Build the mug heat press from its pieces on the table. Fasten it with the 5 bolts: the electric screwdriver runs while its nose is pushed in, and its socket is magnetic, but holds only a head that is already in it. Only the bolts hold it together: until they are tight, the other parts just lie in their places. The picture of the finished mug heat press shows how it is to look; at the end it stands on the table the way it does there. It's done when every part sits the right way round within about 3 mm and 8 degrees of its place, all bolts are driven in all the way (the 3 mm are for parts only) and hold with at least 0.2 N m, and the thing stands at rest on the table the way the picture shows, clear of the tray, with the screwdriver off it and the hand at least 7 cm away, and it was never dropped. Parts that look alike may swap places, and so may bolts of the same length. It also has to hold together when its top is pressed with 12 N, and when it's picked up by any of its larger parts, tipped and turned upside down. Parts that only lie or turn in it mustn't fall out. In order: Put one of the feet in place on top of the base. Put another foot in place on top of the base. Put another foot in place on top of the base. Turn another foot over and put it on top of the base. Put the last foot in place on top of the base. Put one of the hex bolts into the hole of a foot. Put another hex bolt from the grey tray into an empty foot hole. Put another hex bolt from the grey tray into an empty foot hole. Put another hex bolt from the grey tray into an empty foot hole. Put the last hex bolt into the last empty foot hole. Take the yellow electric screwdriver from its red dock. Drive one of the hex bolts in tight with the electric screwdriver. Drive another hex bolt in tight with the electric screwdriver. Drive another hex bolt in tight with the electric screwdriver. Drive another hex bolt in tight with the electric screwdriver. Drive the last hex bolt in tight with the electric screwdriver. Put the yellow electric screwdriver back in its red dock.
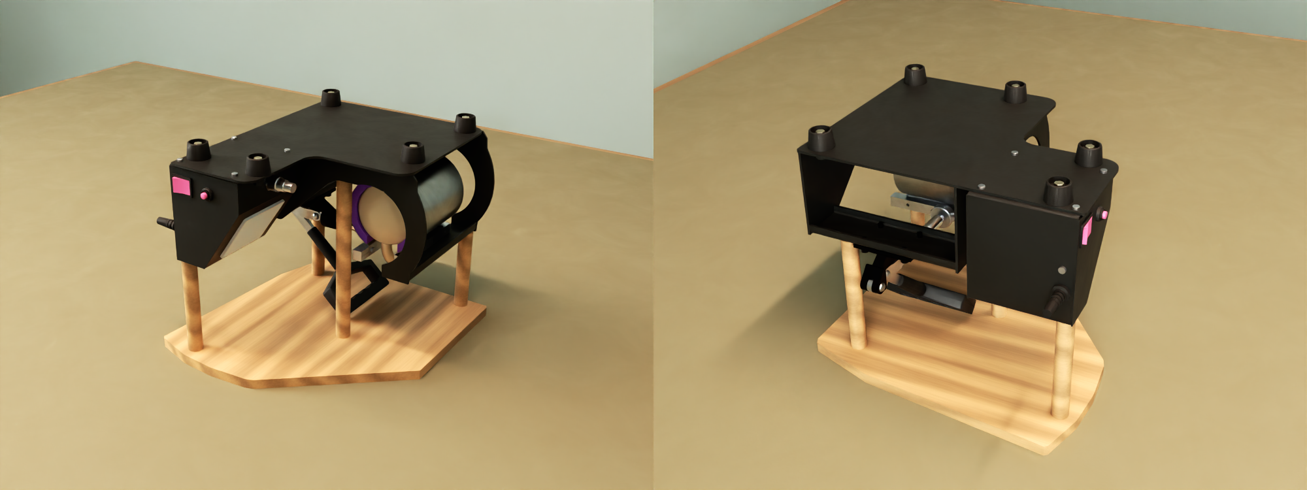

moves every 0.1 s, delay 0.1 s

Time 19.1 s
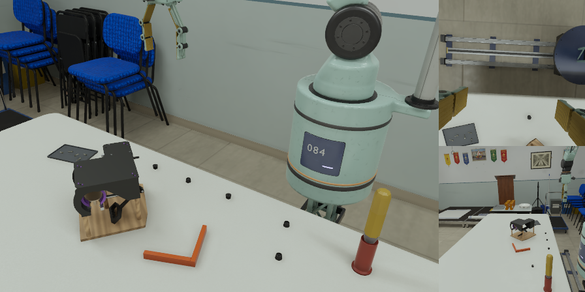C530 R452588560499600501574501433131e519409535

R517513454499514500460
R516513453498514500460
R516513453498514499460
R515514453498514499460
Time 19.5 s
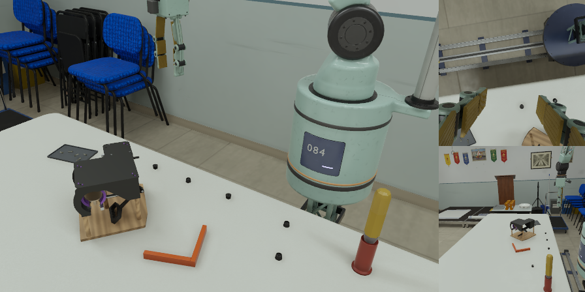C530 R459594540499600502559502419073e519408525

R514514453498514500465
R515515453497514500500
R516514453497514500500
R516514453497513499500
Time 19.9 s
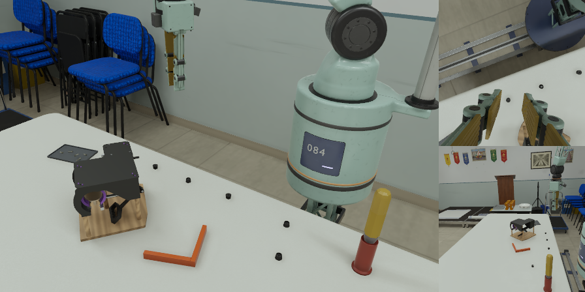C530 R466600520499600502540503409038e517408515

R516513454498511499500
R513513458498509500500
R511511464497505500500
R508507474497502499500
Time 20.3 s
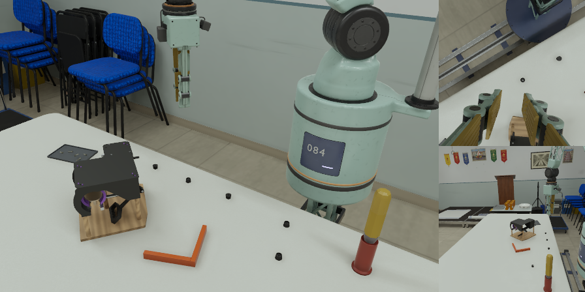C530 R472605502499600503528503404038e514410504

R505504483
R503502492
hold
hold
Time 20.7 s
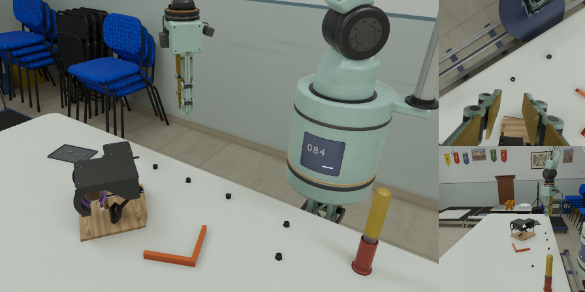C530 R474606498499600501528501404038e513410501

hold
hold
R499503500
R499508500e500508500
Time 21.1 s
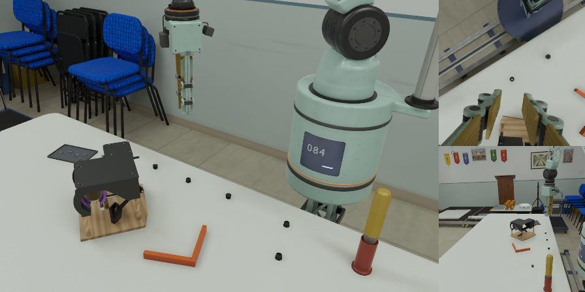C530 R473606498500600500528501404038e512410502

R500514500e502514500
R501518500e503519500
R500522500e502522500
R500527500e501527500
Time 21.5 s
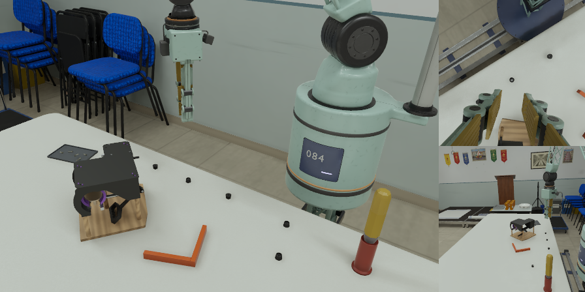C530 R473614498500600500528500404038e512418502

R500530500e502531500
R500533500e504534500
R499535500e508538501
R499537500e512542501
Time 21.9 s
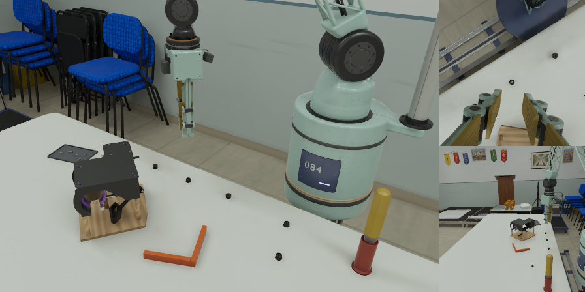C530 R473628498499600500528500404038e508430501

R500539500e518545501
R500538500e524546502
R500537500e531547503
R499535500e536547503
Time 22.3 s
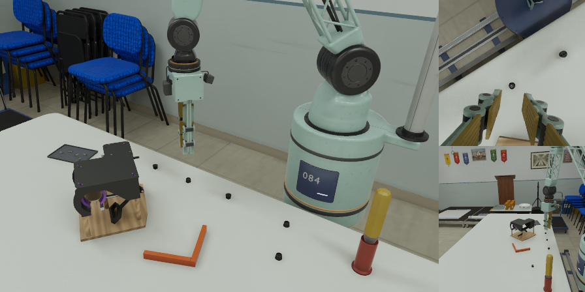C530 R474643498499600500528501404038e503444501

R499533500e541547503
R499530500e545545504
R500526500e548541504
R500522500e549537504
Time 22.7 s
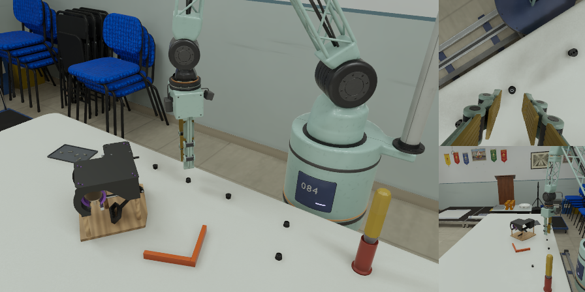C530 R474655498499600500528501404038e501455501

R499516500e548531504
R499510500e545525504
Re540519503
R500503500e531514502
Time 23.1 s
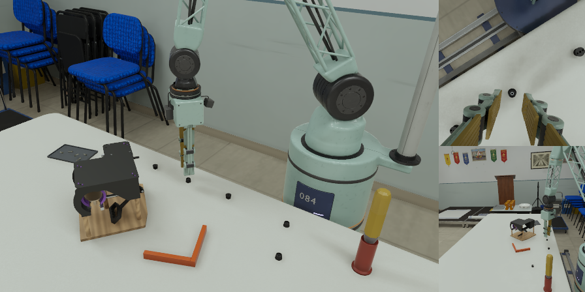C530 R474659498499600500528501404038e508461501

Re521510502
hold
hold
R499501500
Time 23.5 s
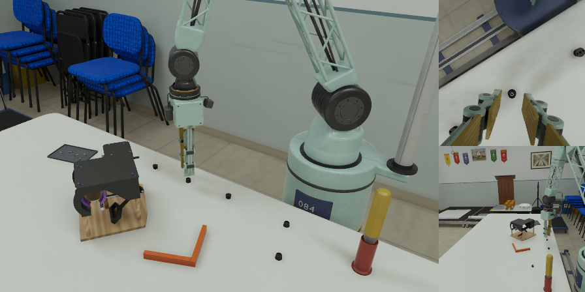C530 R473659498500600500528500404038e514463502

hold
hold
hold
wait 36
R500500500500501500492
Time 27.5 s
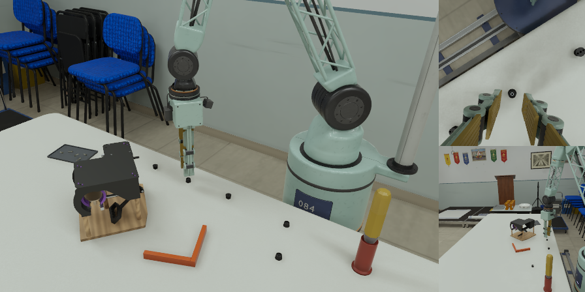C530 R473659498500600500528500404038e513464502

R500505500
R501513500500500500492
R501519500
R500520500
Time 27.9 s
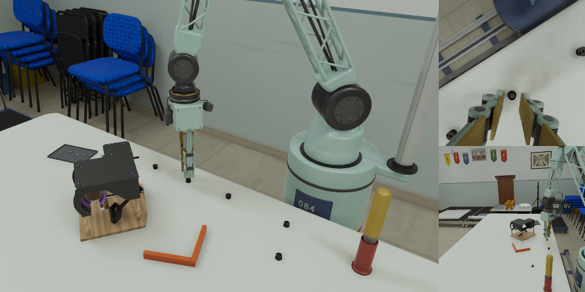C530 R474664498500600500527500404028e508466501

R500515500
R500509500
R501504500
R500503500
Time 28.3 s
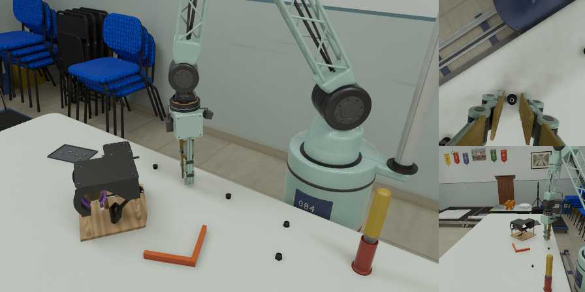C530 R474669498500600500527500404028e502470501

hold
hold
R501500500500500500481
hold
R500500500
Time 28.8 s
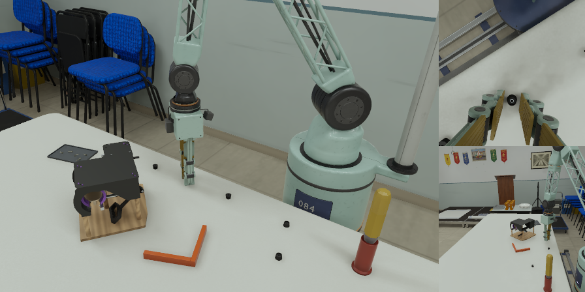C530 R474669498500600500527500404026e502470501

hold
hold
hold
hold
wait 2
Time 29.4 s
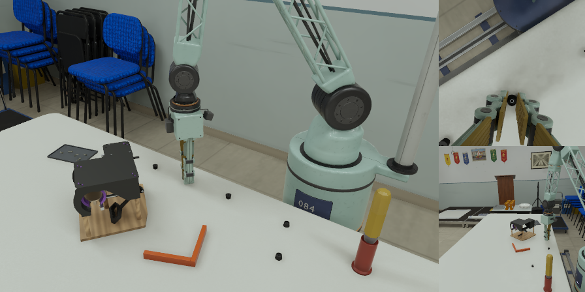C530 R474669498500600500527500404016e502470501

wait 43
R500495500
R500489500
R500483500
R500482500
R500487500
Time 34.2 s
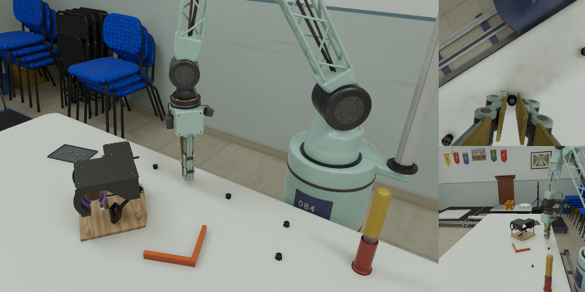C530 R474664498500600500527500404016e509466501

R500495500
hold
hold
hold
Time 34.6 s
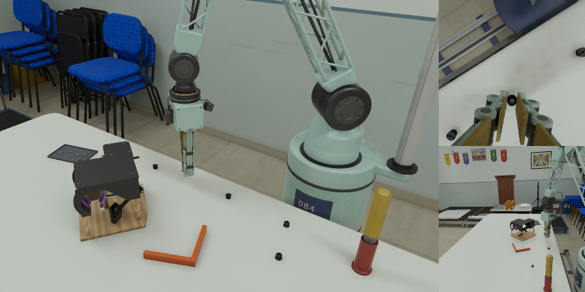C530 R474662498500600500527500404016e510465502

B500503500
B500514500
B500529500
B500543500
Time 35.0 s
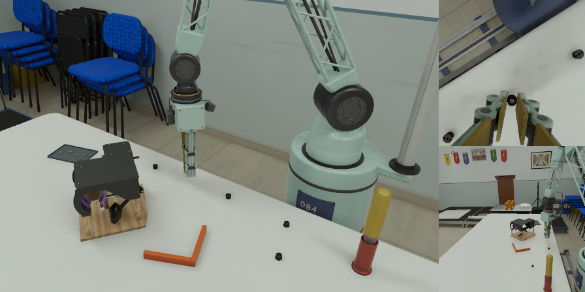C530 R478662495501600500527500404016e515465499

B500548500
B501544500
B501534500
B500519500
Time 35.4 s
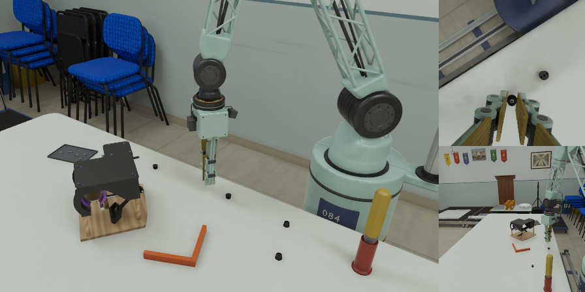C530 R494662484499600501527501404016e530465488

hold
hold
hold
hold
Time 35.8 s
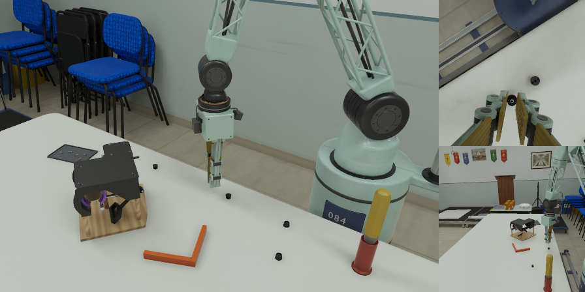C530 R495662484500600500527500404016e531465487

hold
hold
hold
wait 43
R500495499
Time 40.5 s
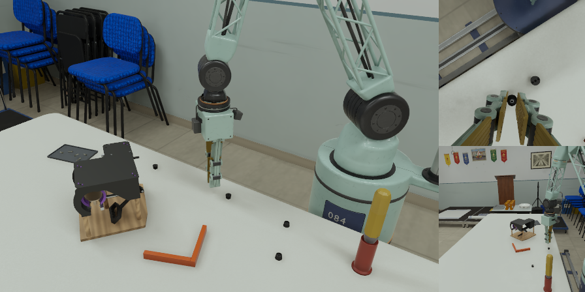C530 R495662484500600500527500404016e531465487

R499485498
R498474492499501499500
R496467481498502497500
R493465469495503494500
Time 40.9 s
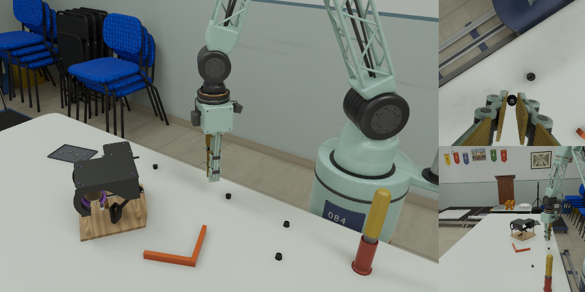C530 R494652480501600499526499403016e541460487

R491466461492504492500
R489469456488506489500
R488471454485508486500
R488472453483510484500
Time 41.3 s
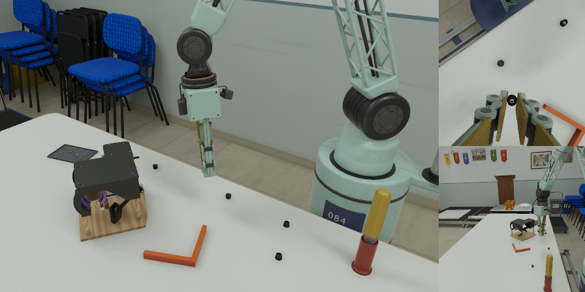C530 R490638463514598488516486402016e545458484

R488473452482511484500
R488473453481511484500
R487473454481511484500
R487473454481511484500
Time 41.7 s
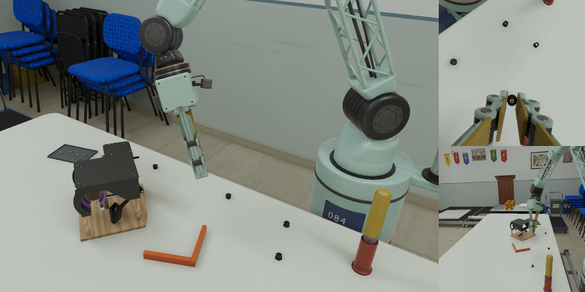C530 R485626443531589465496465406016e536463484

R488473454481511484500
R488473454481511484500
R488473453481511484500
R488473452481512484500
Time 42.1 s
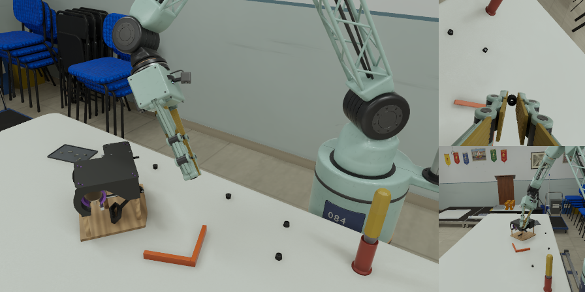C530 R480614423541571443473449418016e526469483

R488473453482512484500
R489473453482512484500
R489473453481512484500
R489472454481512484500
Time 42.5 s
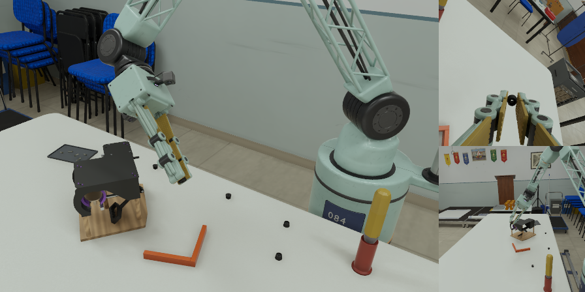C530 R476602403544547424450443435016e516475480

R488472455482512484500
R487473455482512484500
R487473454483512484500
R487473454484511486500
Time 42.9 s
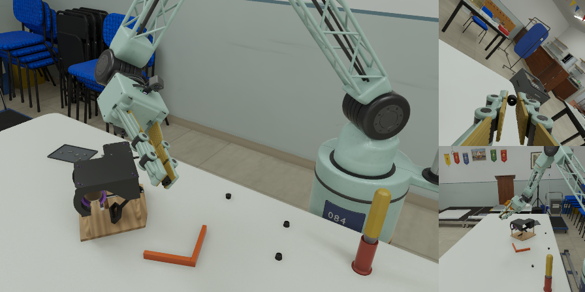C530 R471590384539520410429445457016e510481474

R488474454486510488500
R488476456489508490500
R489478461492506493500
R491482468495505496500
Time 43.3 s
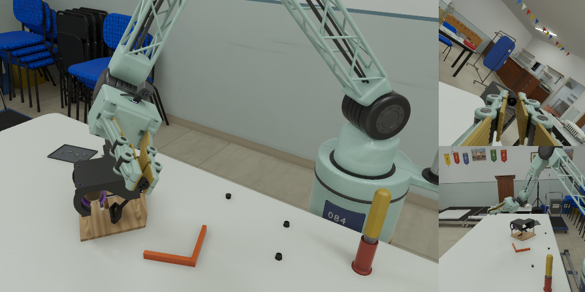C530 R466580365533502406418450471016e508484465

R493487476
R496492485
hold
hold
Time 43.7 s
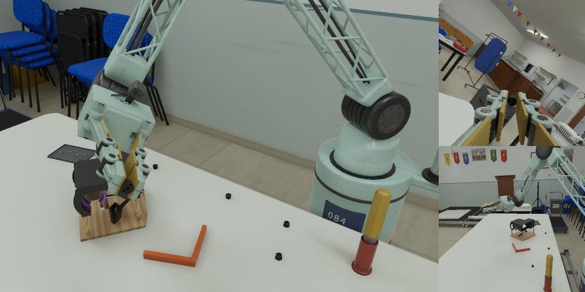C530 R464575358530500405417451474016e509484462

R500501500
hold
hold
hold
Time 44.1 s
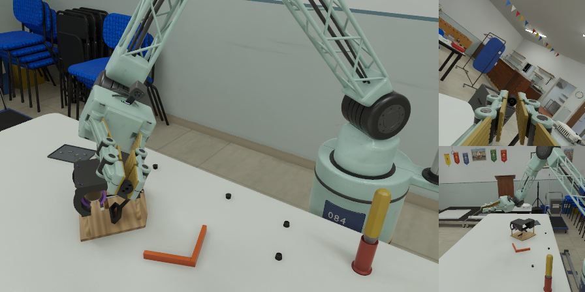C530 R464576358529500404417451474016e509484462

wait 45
R500500500499500503500
R500500500498500507500
R500500500495500515500
R500500500493500523500
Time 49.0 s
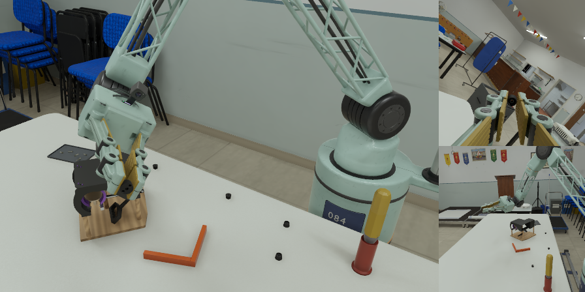C530 R464576358529500404421444476016e509484462

R500500500491500531500
R500500500489500536500
R500500500489501538500
R500500500489501538500
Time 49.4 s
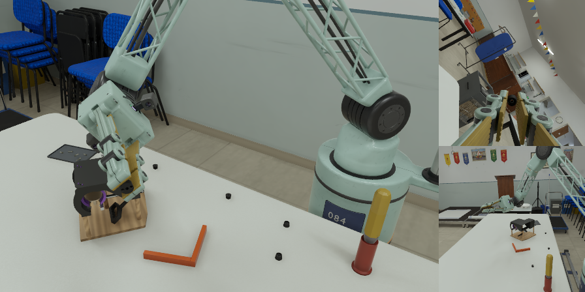C530 R464576358529499404456411487016e509484462

R500499500489500539500
R499500500489500539500
R500500500488500539500
R500500500488501539500
